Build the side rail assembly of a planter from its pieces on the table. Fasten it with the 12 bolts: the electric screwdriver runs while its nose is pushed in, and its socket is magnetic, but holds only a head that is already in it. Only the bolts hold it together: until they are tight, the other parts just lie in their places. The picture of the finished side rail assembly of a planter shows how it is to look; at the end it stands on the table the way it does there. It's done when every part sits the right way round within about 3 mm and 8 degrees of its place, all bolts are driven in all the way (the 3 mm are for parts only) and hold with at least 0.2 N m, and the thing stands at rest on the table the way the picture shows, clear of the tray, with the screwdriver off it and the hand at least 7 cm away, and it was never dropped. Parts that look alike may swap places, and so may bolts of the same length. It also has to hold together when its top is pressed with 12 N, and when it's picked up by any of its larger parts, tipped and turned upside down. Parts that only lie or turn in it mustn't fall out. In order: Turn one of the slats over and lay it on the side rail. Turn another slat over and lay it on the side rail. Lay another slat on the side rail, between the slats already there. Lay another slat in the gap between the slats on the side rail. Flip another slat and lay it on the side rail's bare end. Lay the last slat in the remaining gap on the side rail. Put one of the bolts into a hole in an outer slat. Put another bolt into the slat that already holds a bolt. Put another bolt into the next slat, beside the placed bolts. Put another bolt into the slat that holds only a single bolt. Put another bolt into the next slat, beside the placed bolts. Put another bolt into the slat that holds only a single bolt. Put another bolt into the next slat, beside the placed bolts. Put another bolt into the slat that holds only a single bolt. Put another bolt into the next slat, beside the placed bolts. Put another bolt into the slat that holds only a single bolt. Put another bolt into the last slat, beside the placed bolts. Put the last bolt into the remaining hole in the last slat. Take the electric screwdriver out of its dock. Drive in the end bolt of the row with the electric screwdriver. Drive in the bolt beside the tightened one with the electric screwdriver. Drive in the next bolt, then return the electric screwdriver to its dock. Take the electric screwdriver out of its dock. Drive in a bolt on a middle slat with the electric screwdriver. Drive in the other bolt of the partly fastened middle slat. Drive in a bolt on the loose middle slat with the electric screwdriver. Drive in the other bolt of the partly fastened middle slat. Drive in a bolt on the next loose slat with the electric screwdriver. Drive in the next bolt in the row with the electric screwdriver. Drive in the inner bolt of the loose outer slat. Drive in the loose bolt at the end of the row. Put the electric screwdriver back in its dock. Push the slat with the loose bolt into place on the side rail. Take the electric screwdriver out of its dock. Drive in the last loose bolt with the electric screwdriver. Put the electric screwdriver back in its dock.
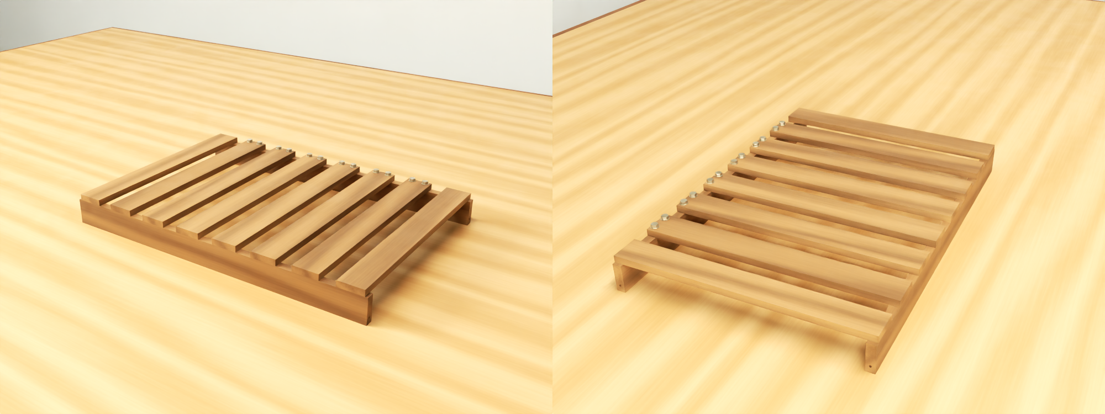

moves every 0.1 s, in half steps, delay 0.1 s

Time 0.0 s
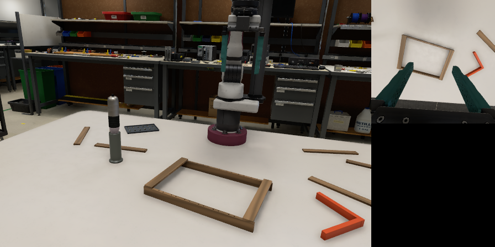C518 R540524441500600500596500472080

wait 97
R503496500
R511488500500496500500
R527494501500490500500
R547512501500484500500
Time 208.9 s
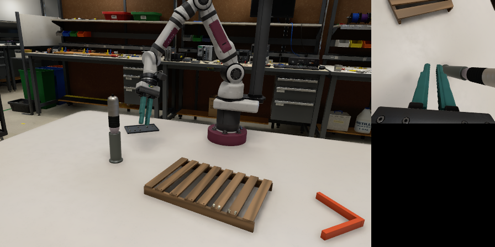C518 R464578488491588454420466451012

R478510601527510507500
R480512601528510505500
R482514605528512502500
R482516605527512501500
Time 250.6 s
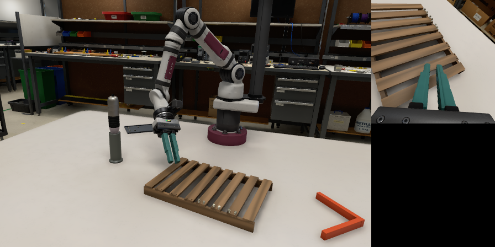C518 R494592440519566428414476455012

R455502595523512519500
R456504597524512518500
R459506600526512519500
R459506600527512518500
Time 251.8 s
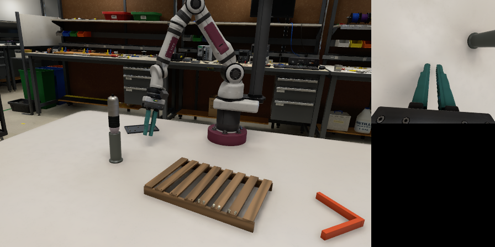C518 R465596504486596474411476461012

R453512594530510498500
R455512593528510497500
R455514598528510494500
R456516597527508493500
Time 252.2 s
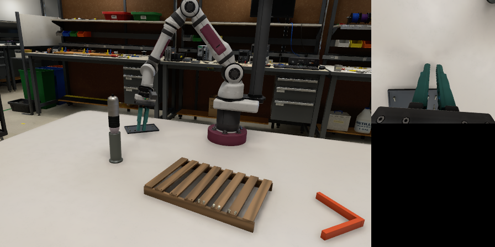C518 R455598525488599494408487463012

R462516588525508491500
R467518574521508493500
R475518557515506493500
R482518538511504494500
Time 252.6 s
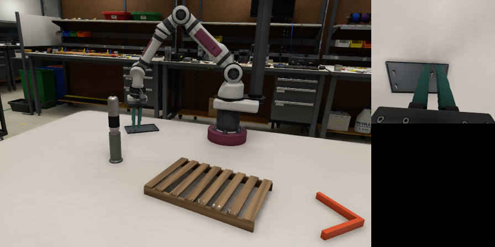C518 R448602542496600509406499467012

R490518521
R496514510
hold
hold
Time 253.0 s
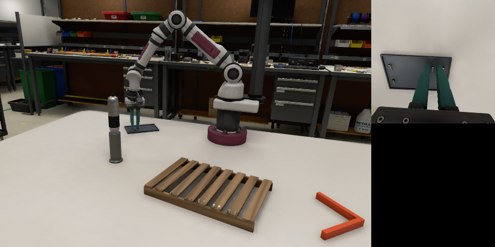C518 R447605544496599511405500468012

R500500500
hold
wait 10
R500504500
R500508500
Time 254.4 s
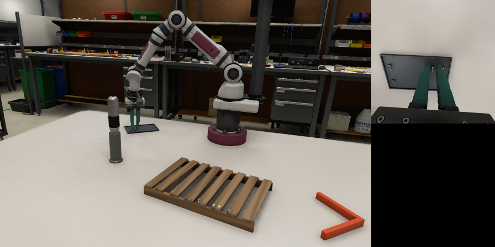C518 R447605544496599511405500467012

R500508500
R500508500
R501506499
hold
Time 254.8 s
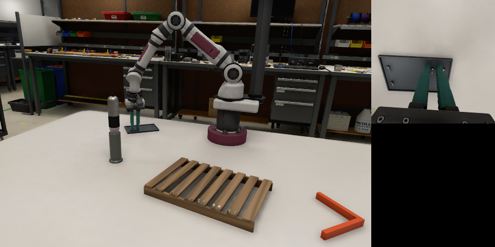C518 R447607544496599511405500467012

hold
R501500501
R501500501500500500497
hold
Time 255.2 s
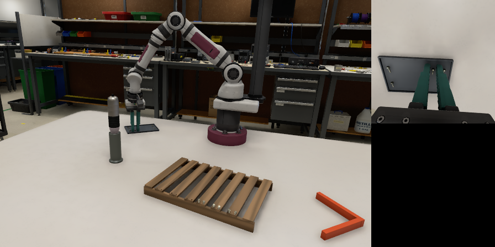C518 R447607544496599511405500467012

R500500500500500500497
R500500500500500500505
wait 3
R500500500500500500497
hold
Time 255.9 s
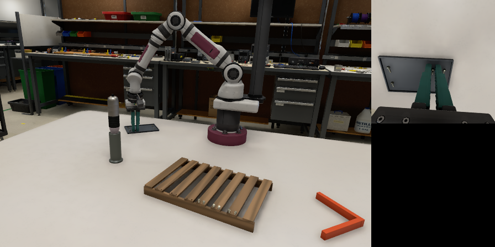C518 R447607544496599511405500467006

hold
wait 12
R500498497
R503488491
R508476480497498503500
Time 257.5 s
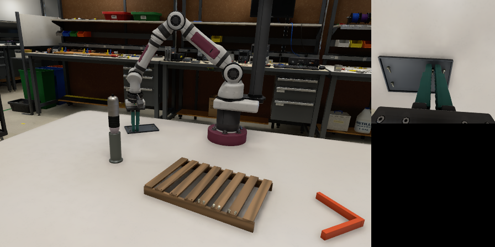C518 R447606543496599511405500467006

R519474457490496507500
R529476436483494509500
R533480417479492510500
R537484408478490509500
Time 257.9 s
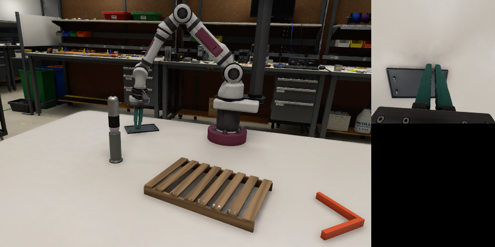C518 R454600527488599498408488463006

R540486407475490506500
R541486409473492505500
R542486410472492503500
R542486410470490502500
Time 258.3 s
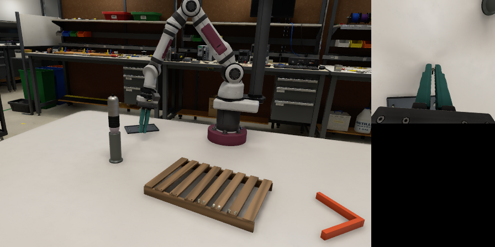C518 R462597510485597482410479461006

R540486407470490499500
R538486403470490496500
R538486403470488496500
R540488405470488493500
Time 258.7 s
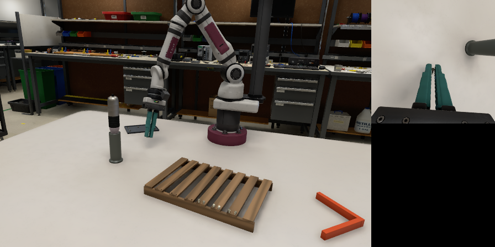C518 R472594487489591459413471459006

R541490400470488491500
R542490399472488489500
R541492400473488488500
R538492400473488485500
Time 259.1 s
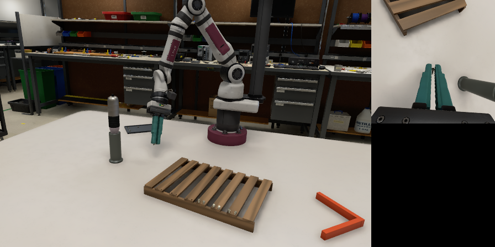C518 R480593468499583444414470458006

R538492403474488483500
R538494406474486483500
R540496407474486481500
R541498406477486478500
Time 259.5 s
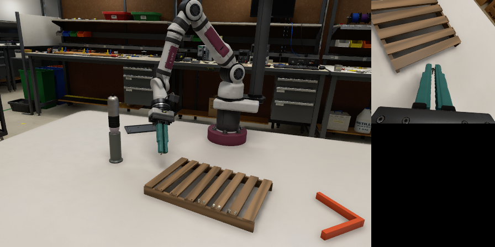C518 R490592444517570430415475454006

R542500407478486476500
R544500409480484475500
R541496409481484473500
R538494409484484473500
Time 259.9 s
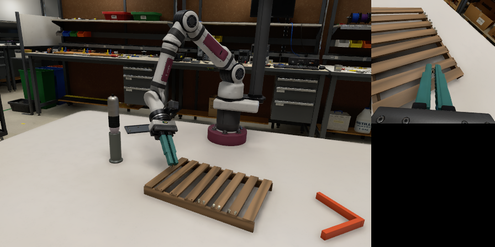C518 R498592426535557426417483447006

R538498409484484473500
R540504413487484473500
R536506423490484476500
R530510434493488479500
